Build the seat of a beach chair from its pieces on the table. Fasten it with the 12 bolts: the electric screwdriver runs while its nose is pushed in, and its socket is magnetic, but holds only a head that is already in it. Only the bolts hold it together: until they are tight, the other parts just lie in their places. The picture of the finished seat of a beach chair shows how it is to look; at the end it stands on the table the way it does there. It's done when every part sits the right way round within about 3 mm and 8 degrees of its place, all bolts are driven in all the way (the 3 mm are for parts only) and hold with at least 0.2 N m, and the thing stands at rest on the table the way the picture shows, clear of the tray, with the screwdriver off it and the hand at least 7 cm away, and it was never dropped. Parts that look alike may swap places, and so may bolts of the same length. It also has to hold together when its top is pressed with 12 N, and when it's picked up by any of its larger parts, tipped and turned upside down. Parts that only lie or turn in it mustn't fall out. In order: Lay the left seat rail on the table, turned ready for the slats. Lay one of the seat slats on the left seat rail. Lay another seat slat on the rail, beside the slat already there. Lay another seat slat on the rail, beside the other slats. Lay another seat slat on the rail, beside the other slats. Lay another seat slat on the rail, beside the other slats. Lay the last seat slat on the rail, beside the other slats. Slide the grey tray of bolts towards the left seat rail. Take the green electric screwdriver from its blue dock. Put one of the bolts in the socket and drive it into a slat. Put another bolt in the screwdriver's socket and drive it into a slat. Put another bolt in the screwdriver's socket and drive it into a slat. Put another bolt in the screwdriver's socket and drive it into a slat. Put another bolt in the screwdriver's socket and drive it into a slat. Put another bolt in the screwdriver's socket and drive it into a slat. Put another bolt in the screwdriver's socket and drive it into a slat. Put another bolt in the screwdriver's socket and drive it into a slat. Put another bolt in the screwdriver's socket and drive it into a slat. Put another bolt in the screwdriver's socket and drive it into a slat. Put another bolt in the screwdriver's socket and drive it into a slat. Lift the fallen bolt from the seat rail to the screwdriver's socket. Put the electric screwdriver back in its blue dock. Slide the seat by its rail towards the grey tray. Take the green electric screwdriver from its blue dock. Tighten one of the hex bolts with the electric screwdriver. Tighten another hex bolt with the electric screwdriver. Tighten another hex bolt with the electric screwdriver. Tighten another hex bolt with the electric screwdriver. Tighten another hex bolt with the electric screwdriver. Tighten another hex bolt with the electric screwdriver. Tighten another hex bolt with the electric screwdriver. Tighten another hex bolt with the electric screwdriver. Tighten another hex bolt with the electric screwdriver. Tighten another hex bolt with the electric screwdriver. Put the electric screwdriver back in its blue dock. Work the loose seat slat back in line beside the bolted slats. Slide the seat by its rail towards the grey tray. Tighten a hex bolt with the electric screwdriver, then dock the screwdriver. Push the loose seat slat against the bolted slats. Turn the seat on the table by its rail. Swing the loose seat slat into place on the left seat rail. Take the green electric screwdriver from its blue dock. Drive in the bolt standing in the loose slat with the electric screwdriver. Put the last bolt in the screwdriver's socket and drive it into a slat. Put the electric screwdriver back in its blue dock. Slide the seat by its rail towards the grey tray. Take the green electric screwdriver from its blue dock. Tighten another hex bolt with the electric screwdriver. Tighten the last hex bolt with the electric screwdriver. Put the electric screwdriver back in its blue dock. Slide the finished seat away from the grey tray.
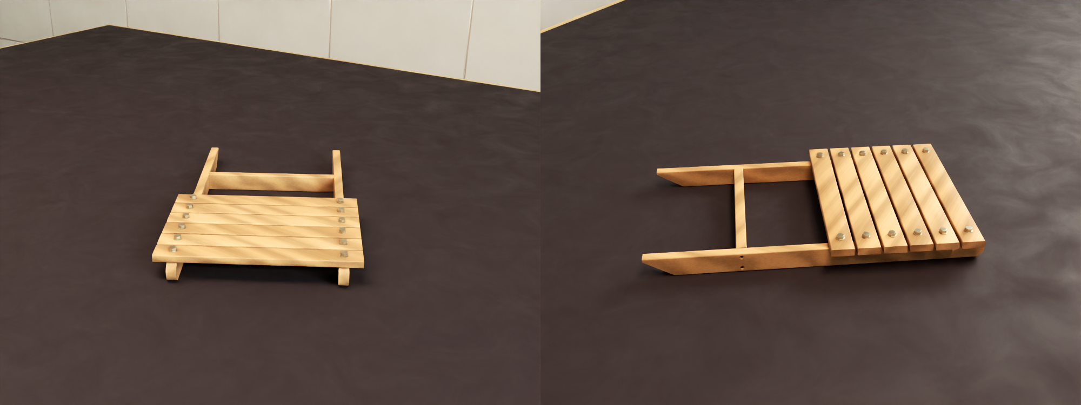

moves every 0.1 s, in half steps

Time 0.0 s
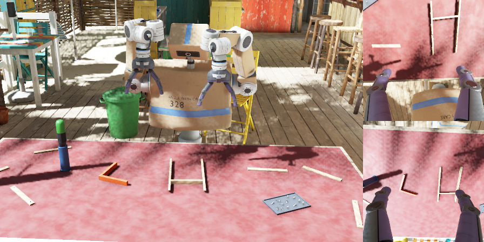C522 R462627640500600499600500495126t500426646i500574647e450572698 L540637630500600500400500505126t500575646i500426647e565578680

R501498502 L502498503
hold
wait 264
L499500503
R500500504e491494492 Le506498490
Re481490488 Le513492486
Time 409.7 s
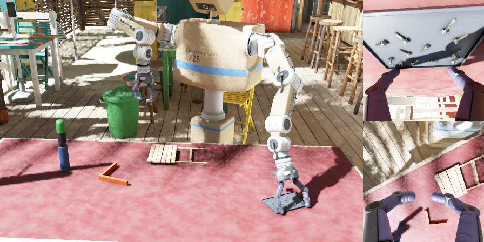C522 R457654685499600499585500447028t500478630i500522630e427564725 L604707547519584449593501537096t500556646i500444647e607610622

L486500536508500502500
L485500539508502502500
L483502542509502504500i500500499
L482504545511502503500
L480508549513502502500
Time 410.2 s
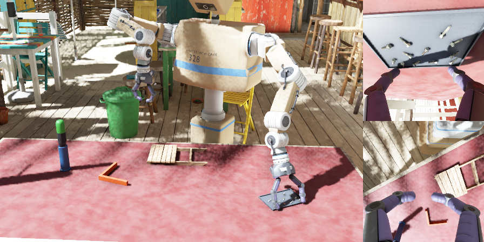C522 R457654685499600499585500447028t500478630i500522630e427564725 L601706554518587454593501537097t500557645i500444646e611607622

L480508549512502505500
L481506548512502505500
L482506549512502505500t500499501
L482504552512500505500
L482504552512500505500
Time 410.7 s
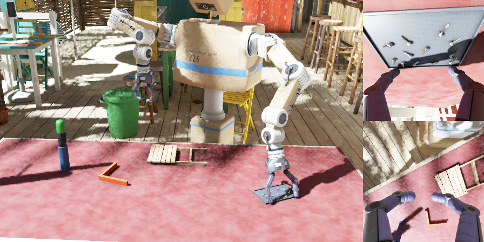C522 R457654685499600499585500447028t500478630i500522630e427564725 L597706563515590460593500537097t500557646i500444646e615605622

L481504550512500505500t500499501
L480504549512500505500i500500501
L481504548512500505500t500498500
L481506550512500505500
L482506552512500505500
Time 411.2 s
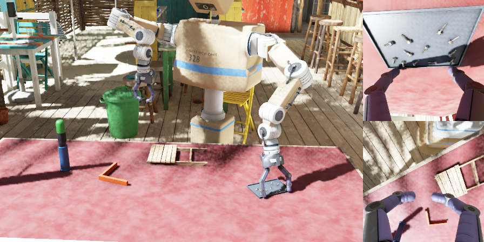C522 R457654685499600499585500447028t500478630i500522630e427564725 L593706573512594467593501537097t500557646i500444647e617603622

L483506551512500505500
L485506550512502505500
L483506551511502503500
L482506549511500503500
L482506549512500505500i500502500
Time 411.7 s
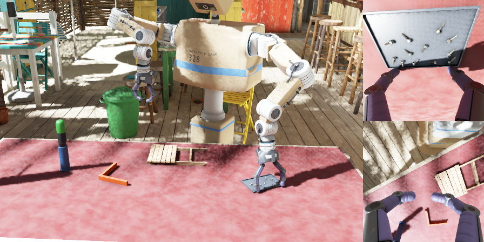C522 R457654685499600499585500447028t500478630i500522630e427564725 L590706583509596475593501537097t500556646i500443647e619603622

L482506549512502505500
L483506551512502505500
L484504553511500503500
L486504552511500503500
L485504550512502505500i500503501
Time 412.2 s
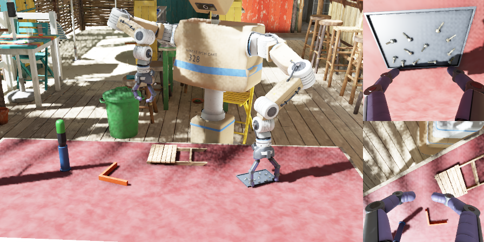C522 R457654685499600499585500447028t500478630i500522630e427564725 L586706593506598482593501537097t500556646i500443646e620603623

L486504547512502505500
L486504547511500503500
L485504546511500503500
L485504546511500503500
L487504542511502503500t500500501i500503501
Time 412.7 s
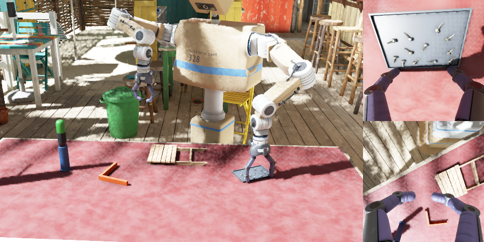C522 R457654685499600499585500447028t500478630i500522630e427564725 L583706601503599489593501537096t500556646i500443647e621603623

L489504541508502502500
L490504538508502502500
L489504537508500502500i500503500
L490504534508500502500
L490504534t500499500
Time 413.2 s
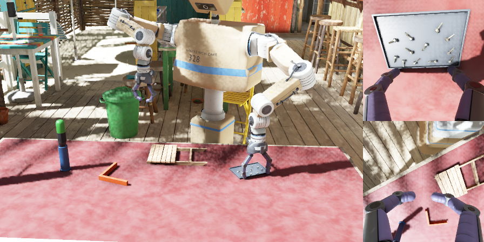C522 R457654685499600499585500447028t500478630i500522630e427564725 L580706608501600495593501537096t500557647i500444646e621604623

L490504531505502501500i500503501
L491504528506502503500
L492504526t500498500
L493504525505500501500
L494504522t500498500
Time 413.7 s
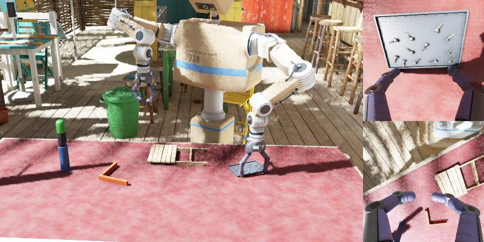C522 R457654685499600499585500447028t500478630i500522630e427564725 L578706612500600498593501537096t500557646i500445647e621604623

L495504519
L495504519504502500500t500498500
L495504519i500502500
L495502519
L499492510
